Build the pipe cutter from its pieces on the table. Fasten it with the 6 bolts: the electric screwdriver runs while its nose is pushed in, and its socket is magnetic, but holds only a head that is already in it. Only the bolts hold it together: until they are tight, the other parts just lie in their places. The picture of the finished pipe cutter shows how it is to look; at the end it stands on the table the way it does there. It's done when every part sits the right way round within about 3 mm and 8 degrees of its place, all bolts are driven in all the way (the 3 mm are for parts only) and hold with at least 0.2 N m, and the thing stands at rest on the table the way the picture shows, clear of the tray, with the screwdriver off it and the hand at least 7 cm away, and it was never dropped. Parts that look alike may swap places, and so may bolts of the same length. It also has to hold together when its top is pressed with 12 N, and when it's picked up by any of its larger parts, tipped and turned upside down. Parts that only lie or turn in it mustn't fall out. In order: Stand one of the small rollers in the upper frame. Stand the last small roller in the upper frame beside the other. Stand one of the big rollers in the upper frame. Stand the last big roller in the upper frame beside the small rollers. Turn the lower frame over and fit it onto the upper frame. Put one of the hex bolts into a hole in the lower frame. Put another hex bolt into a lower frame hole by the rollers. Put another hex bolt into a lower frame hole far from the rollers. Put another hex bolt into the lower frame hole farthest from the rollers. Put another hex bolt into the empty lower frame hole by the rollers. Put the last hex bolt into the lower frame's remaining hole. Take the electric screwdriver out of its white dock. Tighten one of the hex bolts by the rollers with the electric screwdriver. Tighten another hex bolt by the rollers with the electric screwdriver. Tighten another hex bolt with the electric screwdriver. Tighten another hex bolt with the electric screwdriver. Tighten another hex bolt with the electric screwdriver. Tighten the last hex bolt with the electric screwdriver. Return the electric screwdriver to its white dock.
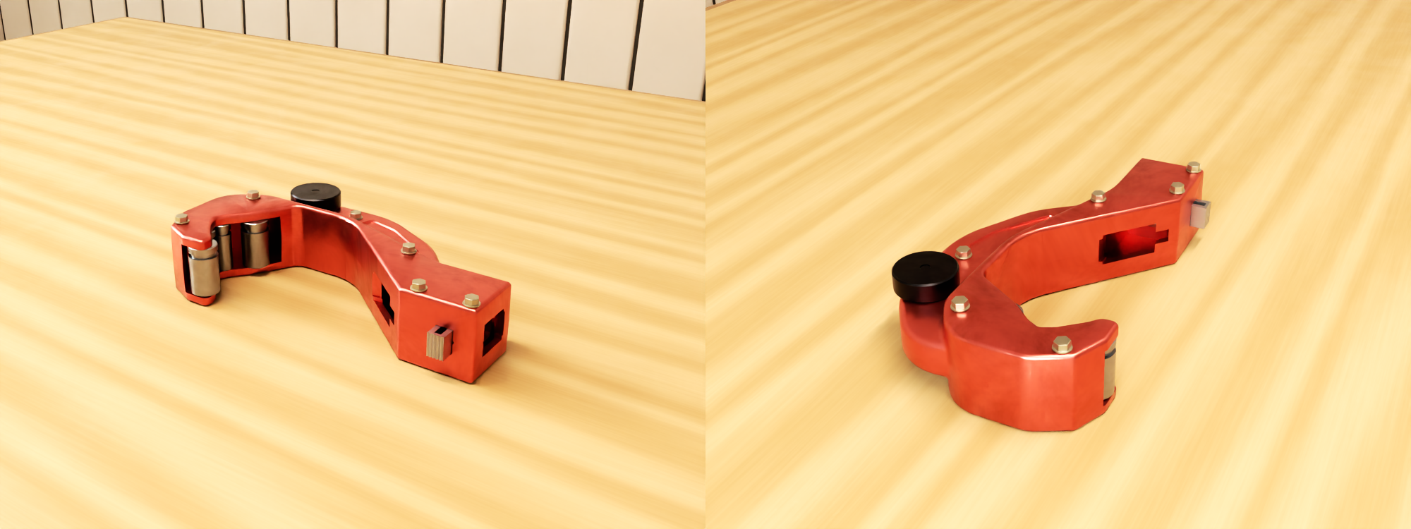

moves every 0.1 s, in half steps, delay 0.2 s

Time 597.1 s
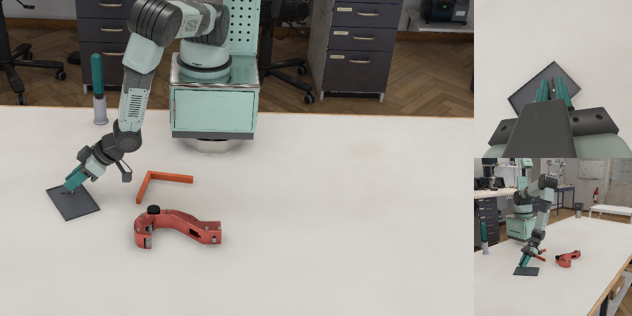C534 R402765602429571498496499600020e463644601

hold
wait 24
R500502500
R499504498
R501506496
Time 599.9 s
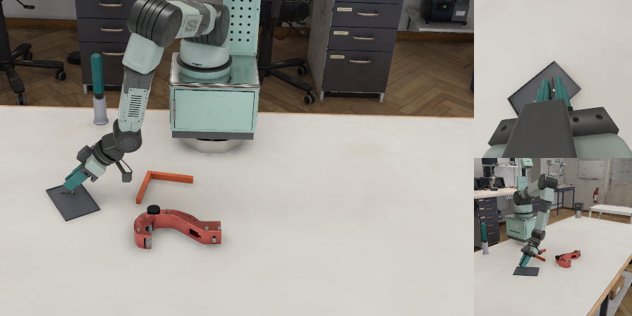C534 R402765602429571498496499600014e463644601

R501508496
R499510498
R500512500
R500512500
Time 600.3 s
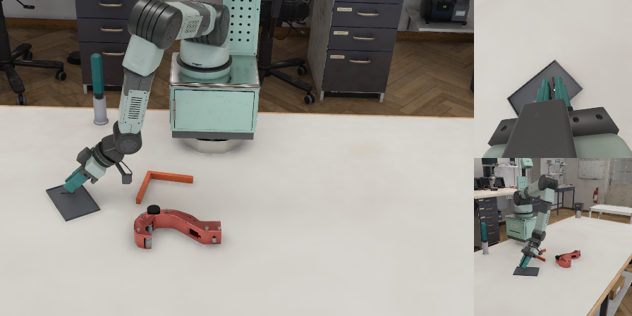C534 R402766601429571498496499600014e463646601

R500512500
R500510500
R500506500
R498504501
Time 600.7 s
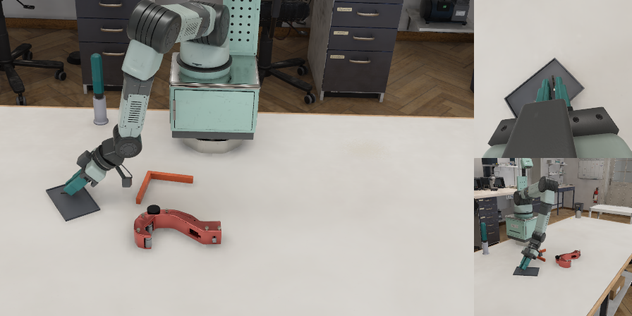C534 R402769601429571498496499600014e463648600

hold
R500502500
R500500500
hold
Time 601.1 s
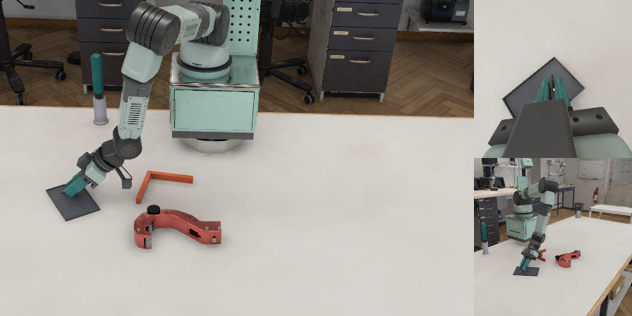C534 R402770601429571498496499600014e462649600

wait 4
R500500500500500500495
hold
R500500500500500500495
R500500500500500500497
hold
R500500500500500500497
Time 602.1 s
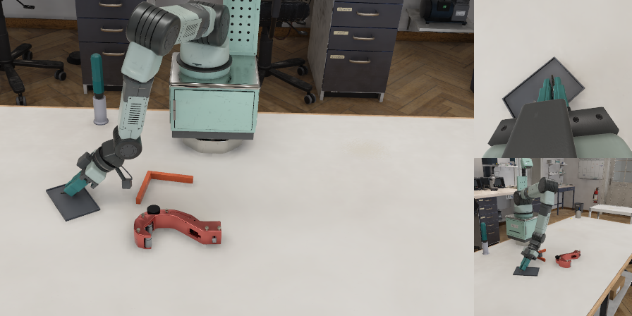C534 R402770601429571498496499600009e462649600

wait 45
R500494500
R499482498
R501468497
R504454499499500498500
R518442496500492494500
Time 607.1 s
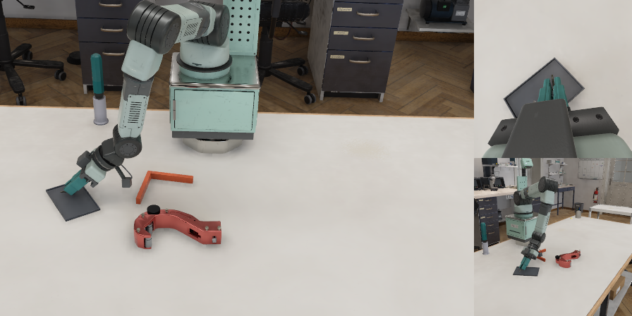C534 R402768601429571498496499600009e463648600

R538434488502480482500
R556440480504468471500
R569454473509458465500
R578464468512454462500
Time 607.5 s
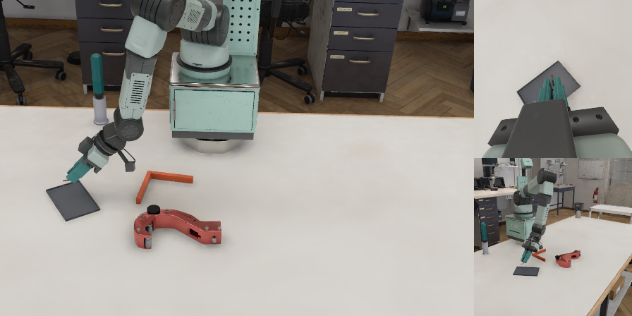C534 R406756600434575493489500599009e465633606

R580472467516454460500
R578474463520454461500
R583472459524452461500
R587474458527456463500
